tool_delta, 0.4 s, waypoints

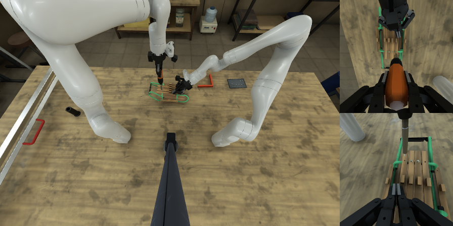R 38 703 486, -71 69 -15, -9 12 99, 1. L -60 515 499, -4 100 0, -3 0 -100, 33. Camera 803, 0 91 41, 100 0 0

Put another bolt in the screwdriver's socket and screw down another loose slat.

R496501502500499501505 L504500509500500500490
